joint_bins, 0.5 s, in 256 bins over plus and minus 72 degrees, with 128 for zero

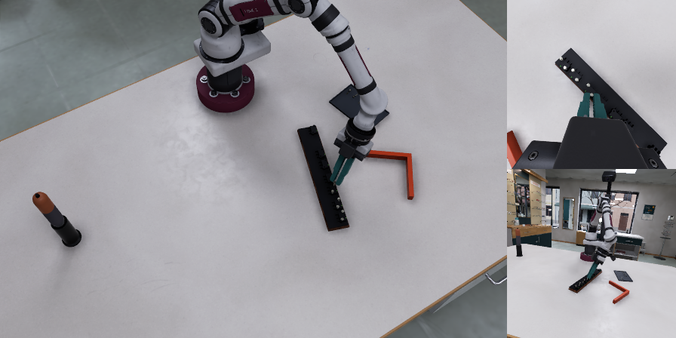R joints -24 47 94 -47 53 102, 436 88 50, 13 -36 -92, -93 -37 1, 6. Camera 888 -409 1184, -44 25 -86, 50 86 -1

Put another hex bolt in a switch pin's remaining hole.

128 129 128 128 127 129 19
